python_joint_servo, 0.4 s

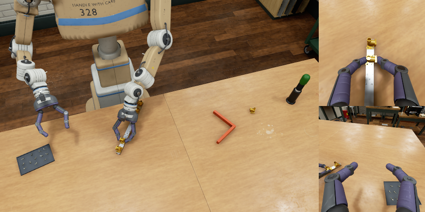R joints -2 26 -2 116 -24 -43 127, 497 -301 186, 87 16 -47, 18 -98 0, 69, tips 0 -43 146, 0 43 146. L joints 41 -7 -57 44 -17 -33 136, 524 -49 28, 51 -40 -76, -53 -84 8, 19, tips 0 17 146, 0 -18 147. Torso joints 556. Base. Camera 1158 -73 1131, -56 18 -81, 29 96 1
right.servo_j([-0.033, 0.452, -0.029, 2.020, -0.421, -0.744, 2.221])
right.gripper.move(0.069)
right.move_thumb(0.000, -0.043, 0.146)
right.move_index(0.000, 0.043, 0.146)
left.servo_j([0.724, -0.124, -0.987, 0.776, -0.296, -0.571, 2.368])
left.gripper.move(0.019)
left.move_thumb(0.000, 0.017, 0.146)
left.move_index(0.000, -0.018, 0.147)
torso.move(0.556)
base.move(0.000, 0.000, 0.000)

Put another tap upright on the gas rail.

right.servo_j([-0.034, 0.452, -0.029, 2.020, -0.419, -0.745, 2.219])
right.gripper.move(0.070)
left.servo_j([0.724, -0.125, -0.988, 0.773, -0.295, -0.570, 2.367])
left.gripper.move(0.035)
left.move_thumb(0.000, 0.026, 0.146)
left.move_index(0.000, -0.026, 0.147)
